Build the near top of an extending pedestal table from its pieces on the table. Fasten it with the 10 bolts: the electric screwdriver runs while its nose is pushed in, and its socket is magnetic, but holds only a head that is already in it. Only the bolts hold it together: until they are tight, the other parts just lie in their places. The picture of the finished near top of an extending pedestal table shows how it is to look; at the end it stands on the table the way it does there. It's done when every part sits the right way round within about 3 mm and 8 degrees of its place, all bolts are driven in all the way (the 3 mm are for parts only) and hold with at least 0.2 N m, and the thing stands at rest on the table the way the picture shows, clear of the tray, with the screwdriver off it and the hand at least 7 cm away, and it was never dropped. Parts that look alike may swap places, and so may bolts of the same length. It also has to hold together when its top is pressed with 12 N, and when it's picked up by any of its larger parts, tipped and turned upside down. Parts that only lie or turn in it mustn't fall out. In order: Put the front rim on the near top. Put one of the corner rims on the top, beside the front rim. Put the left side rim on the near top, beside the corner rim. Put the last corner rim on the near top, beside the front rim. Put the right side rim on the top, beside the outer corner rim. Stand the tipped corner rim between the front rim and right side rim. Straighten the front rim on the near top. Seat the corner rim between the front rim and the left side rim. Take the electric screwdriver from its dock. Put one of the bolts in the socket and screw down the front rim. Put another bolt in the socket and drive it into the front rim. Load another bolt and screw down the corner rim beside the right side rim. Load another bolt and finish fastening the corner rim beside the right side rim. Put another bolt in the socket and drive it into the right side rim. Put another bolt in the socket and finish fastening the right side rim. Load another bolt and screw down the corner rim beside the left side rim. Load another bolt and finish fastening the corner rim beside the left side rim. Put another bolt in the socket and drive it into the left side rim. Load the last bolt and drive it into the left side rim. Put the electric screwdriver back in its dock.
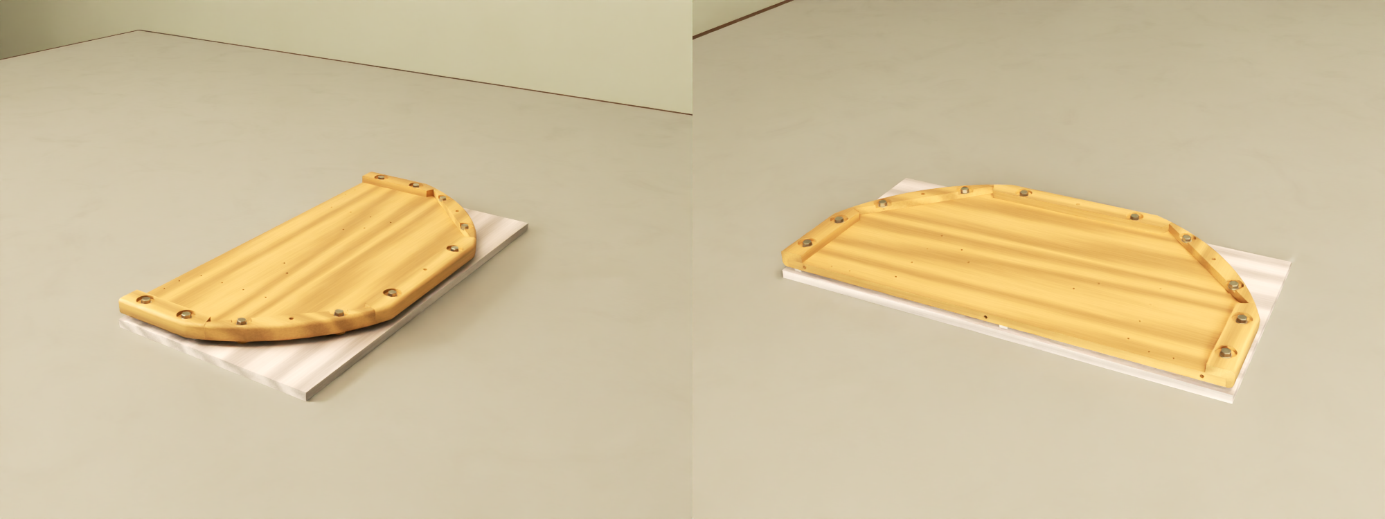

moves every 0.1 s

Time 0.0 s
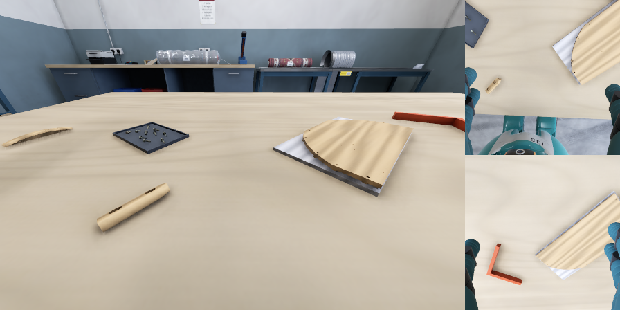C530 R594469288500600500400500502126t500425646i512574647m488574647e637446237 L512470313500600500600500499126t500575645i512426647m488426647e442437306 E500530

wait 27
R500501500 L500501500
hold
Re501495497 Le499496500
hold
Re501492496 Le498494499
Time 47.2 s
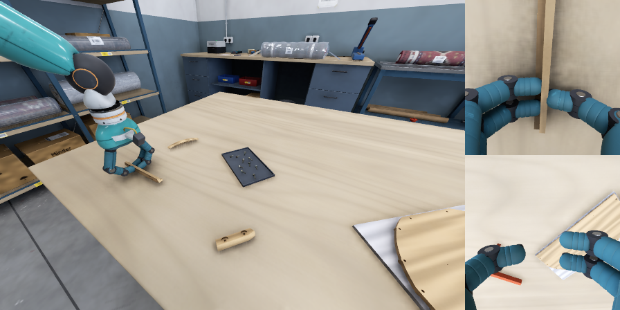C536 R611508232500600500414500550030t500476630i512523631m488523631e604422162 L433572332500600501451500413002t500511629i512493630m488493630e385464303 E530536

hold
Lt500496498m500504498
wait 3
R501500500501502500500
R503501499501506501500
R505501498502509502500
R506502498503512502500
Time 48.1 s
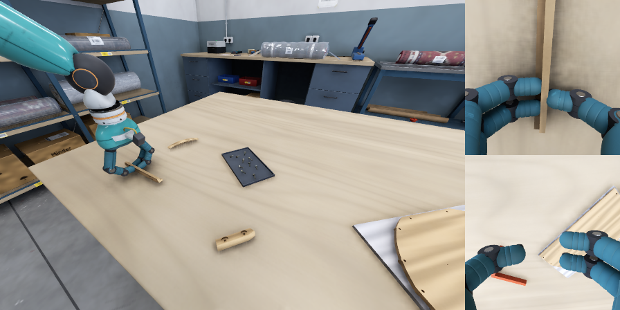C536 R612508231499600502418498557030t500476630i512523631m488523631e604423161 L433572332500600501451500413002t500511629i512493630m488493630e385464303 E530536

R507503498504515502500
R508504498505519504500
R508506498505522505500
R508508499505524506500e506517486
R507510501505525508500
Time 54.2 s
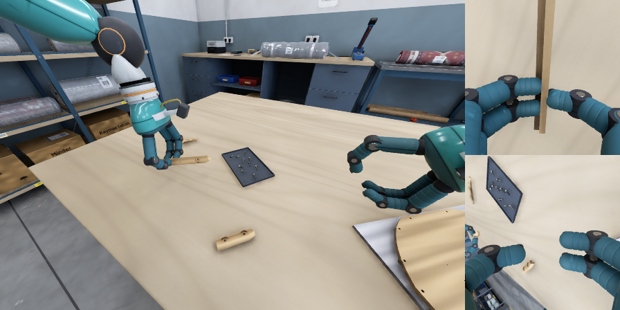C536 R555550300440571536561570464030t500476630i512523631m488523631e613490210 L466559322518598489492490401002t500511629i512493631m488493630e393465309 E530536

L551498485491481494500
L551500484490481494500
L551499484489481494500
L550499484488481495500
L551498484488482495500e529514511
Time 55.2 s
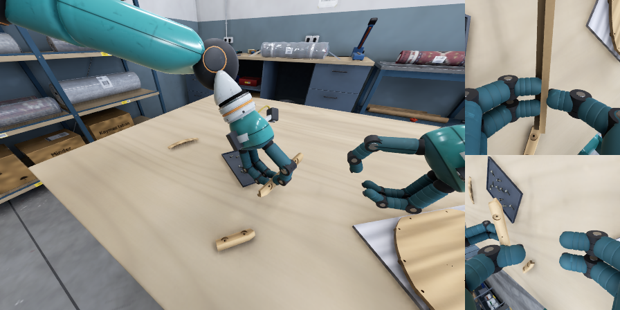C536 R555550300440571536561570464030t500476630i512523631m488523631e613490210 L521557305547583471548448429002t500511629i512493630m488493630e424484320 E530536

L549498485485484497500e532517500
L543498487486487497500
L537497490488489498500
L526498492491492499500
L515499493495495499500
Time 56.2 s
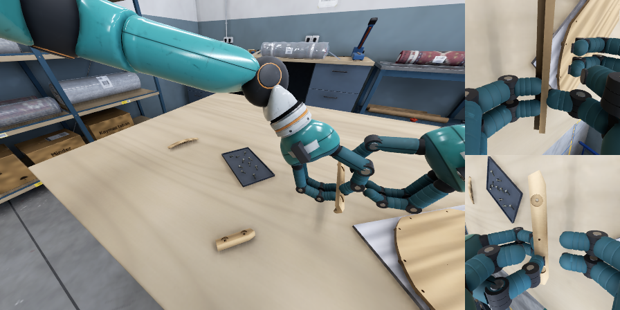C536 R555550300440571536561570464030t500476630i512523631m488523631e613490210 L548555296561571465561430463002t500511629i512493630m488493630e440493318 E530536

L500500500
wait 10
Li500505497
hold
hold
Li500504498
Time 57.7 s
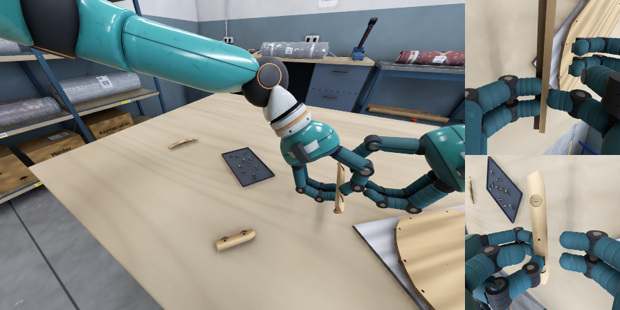C536 R555550300440571536561570464030t500476630i512523631m488523631e613490210 L548555296561571465561430463001t500511629i512493630m488493630e440493318 E530536

hold
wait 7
R498501501
R494505505500500499500
R490508508500500498500
R489509508500500498500
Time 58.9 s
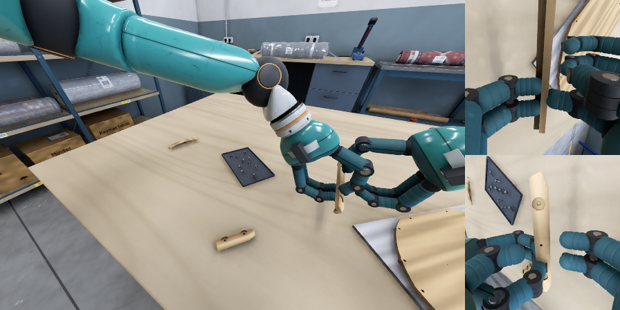C536 R553551302440572536562570464030t500476630i512523631m488523631e612491213 L548555296561571465561430463001t500511629i512493630m488493630e440493318 E530536

R491509507500500498500
R493508505
R496506502
R498503501
hold
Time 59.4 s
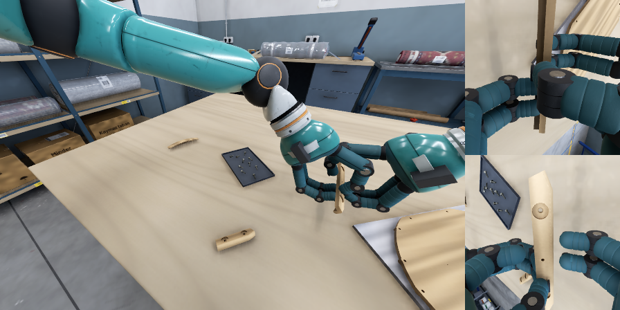C536 R550555304442573536564568464030t500476630i512523631m488523631e610493216 L548555296561571465561430463001t500511629i512493630m488493630e440493318 E530536

hold
hold
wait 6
R501499499
R502499498t500504500i500494500m500494500
hold
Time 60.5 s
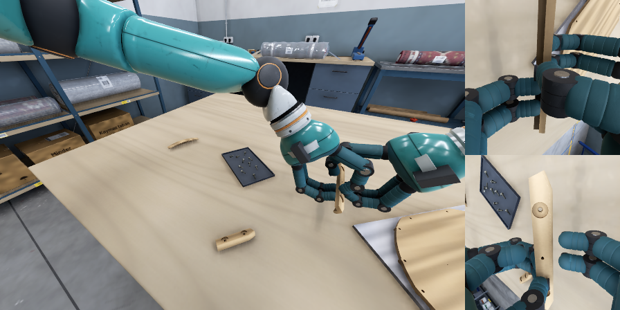C536 R550555304442573536564568464027t500477630i512521631m488521631e610493216 L548555296561571465561430463001t500511629i512493630m488493630e440493318 E530536

Rt500504500
Rt500503500i500494500m500494500
Rt500503500i500494500m500494500
Rt500503500
Rt500504499i500494499m500499499
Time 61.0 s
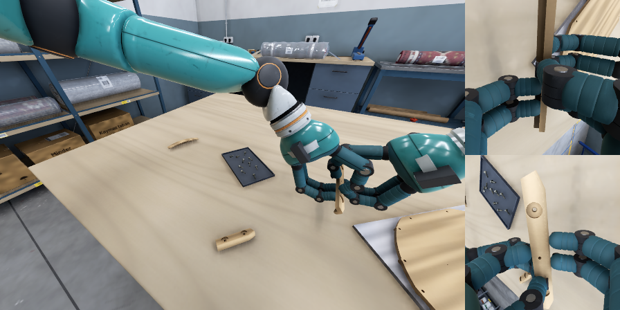C536 R550555304442573536564568464015t500482630i512513631m488514631e610493216 L548555296561571465561430463001t500511629i512493630m488493630e440493318 E530536

Rt500504499i500499499
Rt500501499i500498499m500497499
R500500500t500502498i500497498m500495498
Rt500503497i500495497m500494497
Rm500495498
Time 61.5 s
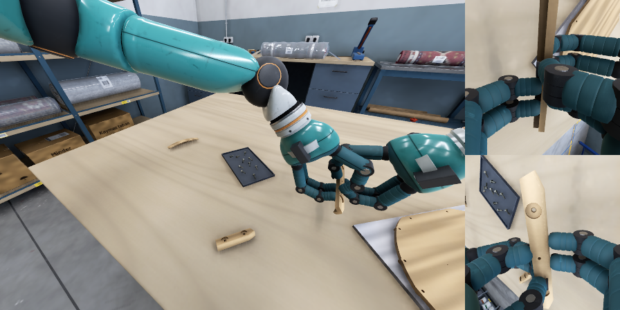C536 R550555304442573536564568464013t500483629i512512630m488513631e610493216 L548555296561571465561430463001t500511629i512493630m488493630e440493318 E530536

Rt500505498i500495498m500495498
hold
hold
Rm500495498
hold
L500500500
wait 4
Lt500497499i500503499
Lt500499500i500501500m500501500
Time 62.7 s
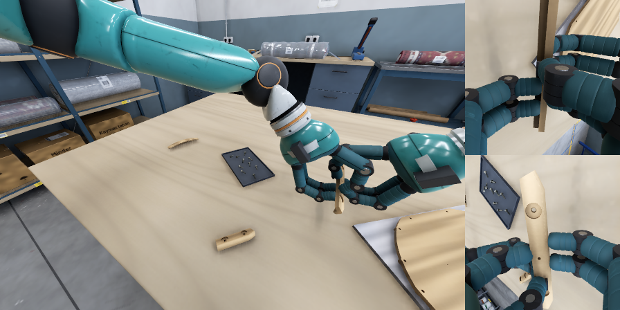C536 R550555304442573536564568464012t500483629i512512630m488513631e610493216 L548555296561571465561430463001t500511629i512493630m488493630e440493318 E530536

Lt500501500i500499500m500499500
Lt500502500i500498500m500498500
Lt500503500i500496500m500496500
Lt500504500i500495500m500495500
Lt500512500i500485500m500487500
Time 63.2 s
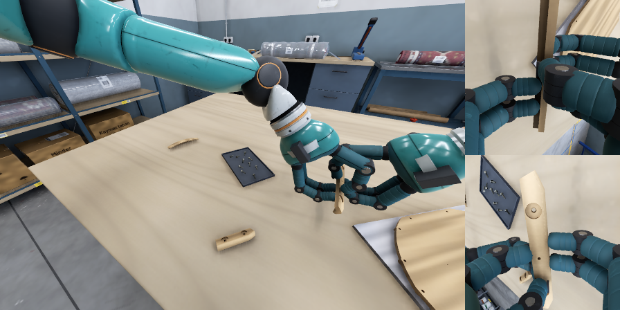C536 R550555304442573536564568464012t500483629i512512630m488513631e610493216 L548555296561571465561430463008t500515630i512490630m488489631e440493318 E530536

Lt500510501i500483500m500488500
Li500484500
Lt500502500i500495500
Lt500500499i500501500
hold
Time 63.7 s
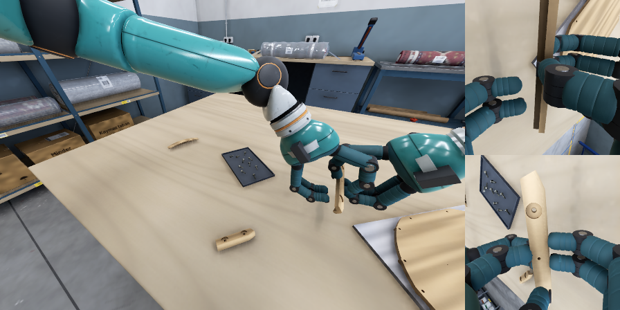C536 R550555304442573536564568464012t500483629i512512630m488513631e610493216 L548555296561571465561430463031t500524630i512475630m488477631e440493318 E530536

hold
hold
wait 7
E490500
E466500
E434500
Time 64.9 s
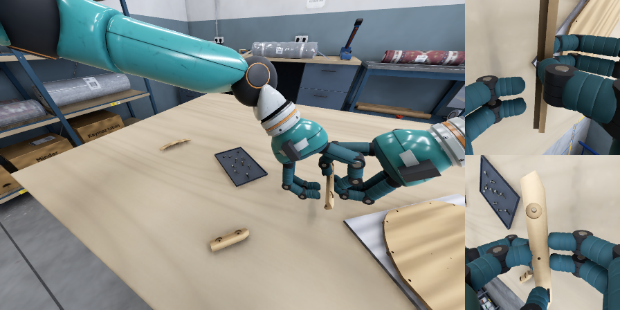C536 R547555306440573533565568467012t500483629i512512630m488513631e610493221 L545555298562571468563430466030t500524629i512477630m488477631e436493316 E528536

E401500
E376500
E363500
E362500
E375500
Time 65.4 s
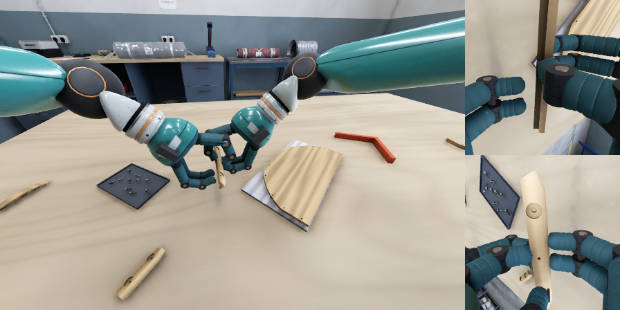C536 R490552320432573491572568512012t500483629i512512630m488513631e593490289 L493552312569571511571430510030t500524629i512477630m488477631e396490262 E487536

E400500
E434500
hold
hold
hold
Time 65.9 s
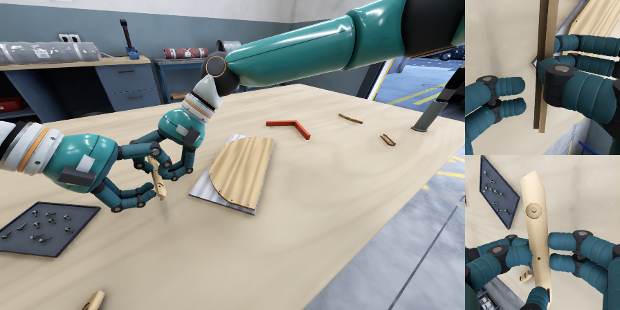C536 R461555308440573467563568538012t500483629i512512630m488513631e567493316 L466555302561571535562430535030t500524629i512477630m488477631e394493219 E470536

hold
hold
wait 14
R502497502 L497497498
R506492505 L493492496
R510491510506493499500 L485486491500501501500
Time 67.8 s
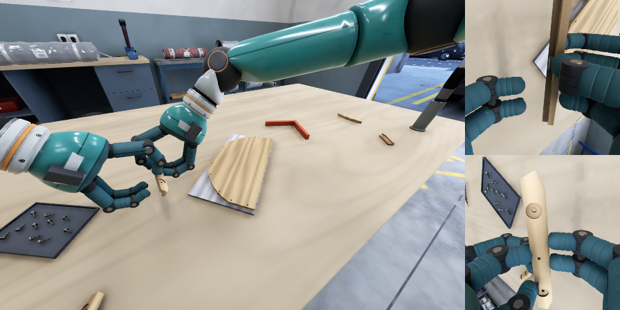C536 R462553309441574467562568540012t500483629i512512630m488513631e568492317 L464553300560571536562430535030t500524629i512477630m488477631e393492218 E470536

R514494515513483498500 L475481485501503504500
R514497518518476497500 L465483482504508508500e484478480
R512501518520471496500 L459489481505514513500
R511503517520469496500e483487504 L456494481505517516500
R512503517518468496500 L454495481506517516500
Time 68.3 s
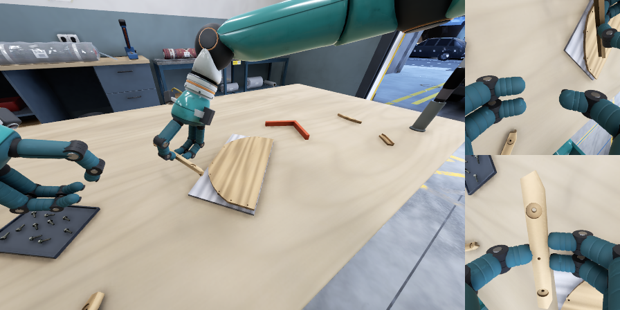C536 R469553318460586470537546581012t500483629i512512630m488513631e564486319 L445547291552580531579442518030t500524629i512477630m488477631e385482207 E470536

R512502518516466496500 L453495481505518515500
R513502518515465495500 L453495480504519515500
R514502519513465494500 L453495481503519515500
R514502519511464494500 L454496481503519515500
R514503519509464494500e479491499 L455496482502520515500e496484488
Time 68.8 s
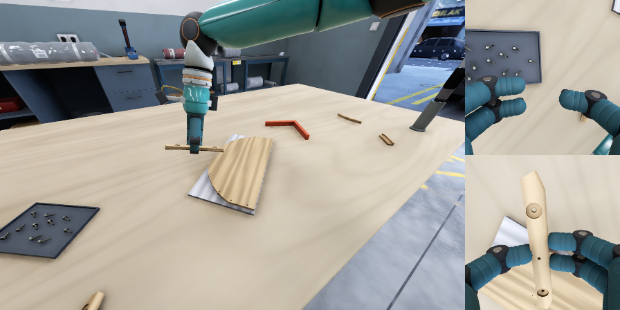C536 R478555329490597476472520594012t500483629i512512630m488513631e554482319 L416544279535591521593469479030t500524629i512477630m488477631e381474197 E470536

R513504519507464493500 L454497483501520514500
R511504519505463493500 L453498482501520513500
R511506517503463492500 L453500480500521513500
R511504517501463491500 L453498480499521513500
R512505517500464491500 L452499481498521513500
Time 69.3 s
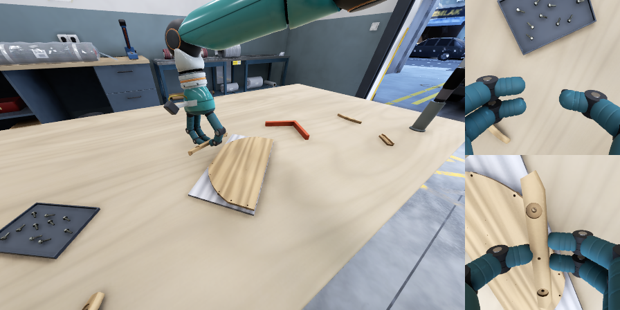C536 R485558340518597485420524556012t500483629i512512630m488513631e541481317 L389543268517598510582492444030t500524629i512477630m488477631e379469190 E470536

R510509514499470492500 L452499481498522512500
R508515509498478494500 L453498481497521511500e499491495
R504515505499487496500 L458497483496519510500
R502512503 L466497488497516508500
R500507501500499500500 L476497492498511506500
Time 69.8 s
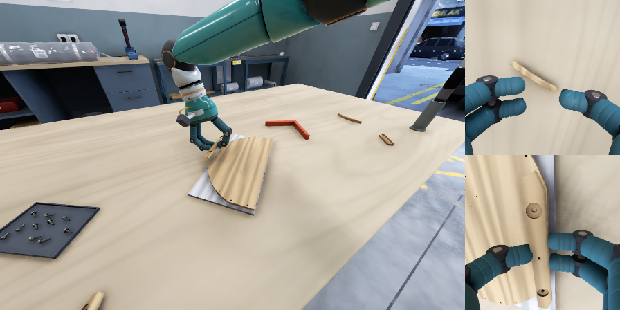C536 R489564344529595490410531531012t500483629i512512630m488513631e532484313 L366542259502600502558500419030t500524629i512477630m488477631e379465187 E470536

L484498494498507503500
L491499497
L498500500500501501500
hold
hold
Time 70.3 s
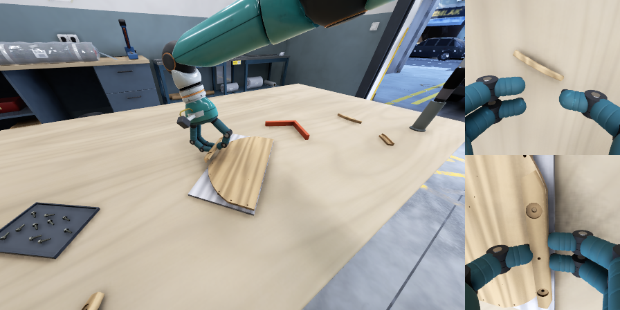C536 R489564344529595489410531531012t500483629i512512630m488513631e532485313 L363542258499600500554501416030t500524629i512477630m488477631e379465187 E470536

hold
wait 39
R500504500501501500500
R499508501502502499500
R499511501502501499500
R499511501502501499500
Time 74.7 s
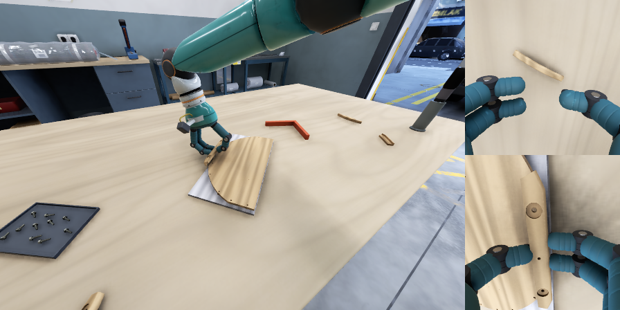C536 R488568344530595491411531533012t500483629i512512630m488513631e531486312 L363542258499600500555501416030t500524629i512477630m488477631e379465187 E470536

R500509501
R500507501
R501505500
R501504499
R502502500
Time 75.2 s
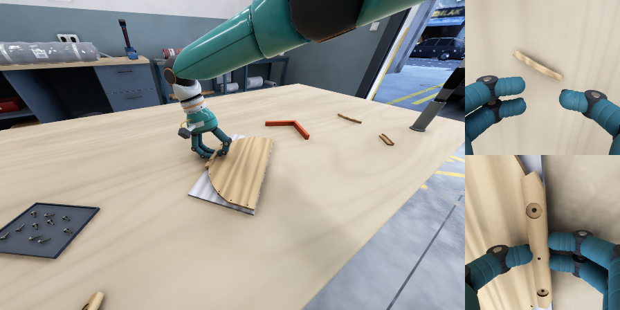C536 R488571344530595492411531534012t500483629i512512630m488513631e529489311 L363542258499600500555501416030t500524629i512477630m488477631e379465187 E470536

Rt500504498
R502501500 L500500500
hold
Rt500504499
R500501500
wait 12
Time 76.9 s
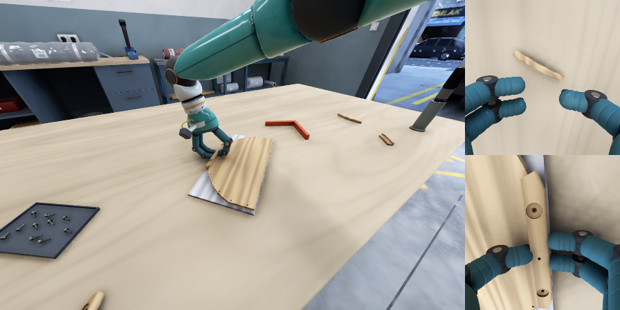C536 R489571344531595492411532534012t500483629i512512631m488513631e530489311 L363541258499600500555501416030t500524629i512477630m488477631e379465187 E470536

R501501499t500502500i500498499m500498499
R502501499t500499500i500501500m500501500
R502500499t500498500i500502500m500502500
R502500499t500497500i500503500m500503500e502496502
R503500499t500497500
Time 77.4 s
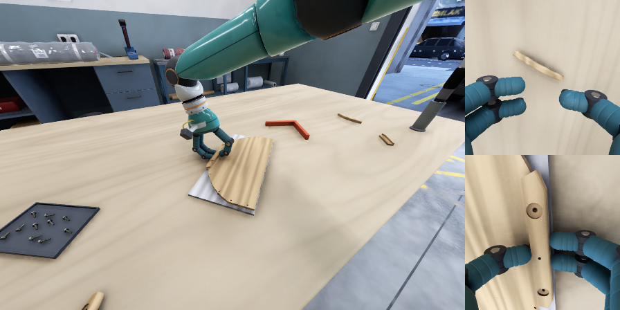C536 R490571344531595492411532534016t500481629i512514631m488515631e531488312 L363541258499600500555501416030t500524629i512477630m488477631e379465187 E470536

R502499499i500502500m500502500
R502499499t500501500i500503500m500503500
Rt500501500
R500500500
hold
hold
Rt500500501
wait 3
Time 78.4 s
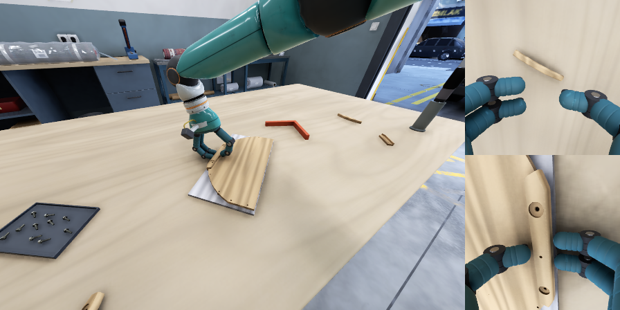C536 R490571343530595492411531534020t500480630i512518631m488518631e532487312 L363542258499600500555501416030t500524629i512477630m488477631e379465187 E470536

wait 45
E504500
E521500
E551500
E585500
E614500
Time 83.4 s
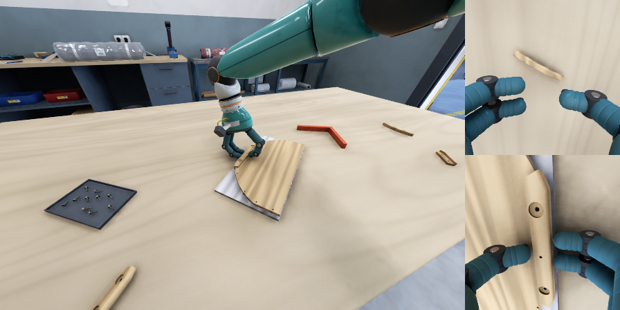C536 R506574344528595486419531550020t500480630i512518631m488518631e541490306 L365545283499600500538501408030t500524629i512477630m488477631e368468211 E484536

E631500
E635500
E624500
E599500
E564500
